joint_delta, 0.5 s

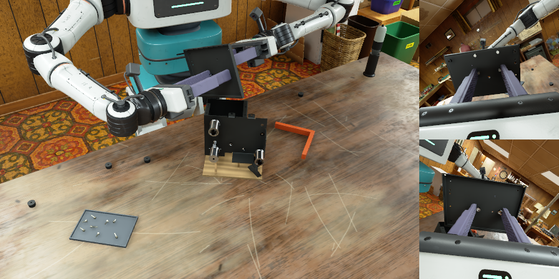R joints 84 38 -93 66 0 82 -122, 487 -49 335, -34 94 0, 86 32 40, 64. L joints 71 54 -82 125 129 1 -76, 446 -36 340, 34 -94 0, -86 -32 -40, 57. Torso joints 343. Base. Camera 1245 -359 798, -73 28 -63, 37 93 -1

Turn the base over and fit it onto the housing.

R500500500501500499500490 L507499493501501504501519 B500500500
